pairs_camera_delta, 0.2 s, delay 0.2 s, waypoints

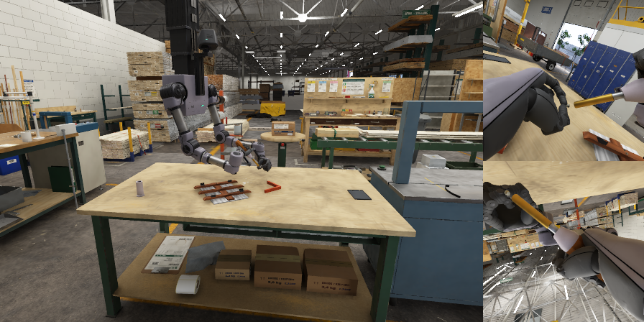R 71 -101 1737, 67 -63 41, -34 23 91, 0, tips 35 63 103, 21 37 68, 5 36 68, -11 32 64, -25 29 62. L 127 51 1744, -43 57 -69, -81 9 58, 0, tips 16 -41 108, 21 -52 109, 5 -44 68, -11 -41 61, -27 -39 55. Base. Camera 1384, 0 -97 -26

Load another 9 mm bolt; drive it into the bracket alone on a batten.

R: position x=+6 y=+1 z=-10 rotation rx=+7.5 ry=+8.3 rz=+2.6 thumb thumb_x=-1 thumb_y=+2 thumb_z=-1 index index_x=+0 index_y=+10 index_z=-12 middle middle_x=+3 middle_y=+10 middle_z=-11 ring ring_x=+1 ring_y=+12 ring_z=-12 little little_x=-1 little_y=+11 little_z=-16 | L: position x=-6 y=-7 z=-5 rotation rx=-14.0 ry=+0.7 rz=-13.3 grip=+1 thumb thumb_x=+0 thumb_y=-2 thumb_z=+0 index index_x=+0 index_y=+3 index_z=-2 middle middle_x=+0 middle_y=+0 middle_z=-1 ring ring_x=+0 ring_y=-1 ring_z=-1 little little_x=+0 little_y=+0 little_z=+0 | base forward=+0 left=+0 turn_left=+0.0
